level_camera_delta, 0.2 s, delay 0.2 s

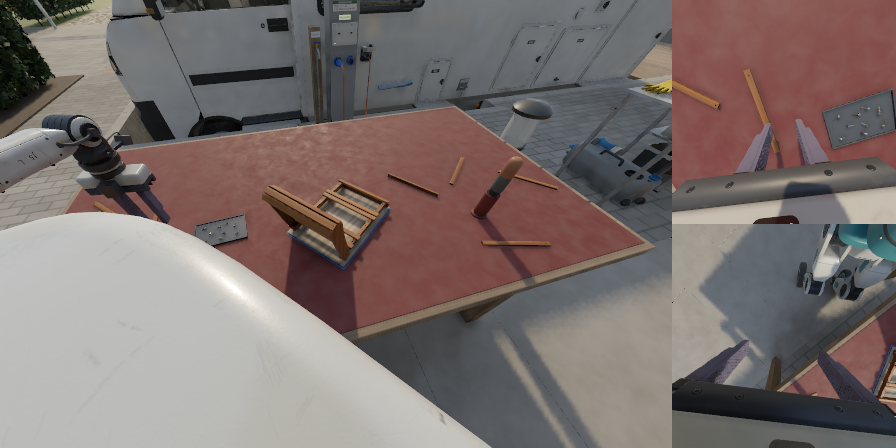R 420 236 -2, 0 100 0, -82 0 57, 128. L -513 482 421, 0 100 0, 99 0 14, 43. Base. Head 35 50. Camera 538, 0 77 64, 100 0 0

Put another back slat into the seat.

R500500500500500500500 L464518495500482501500 B500500500
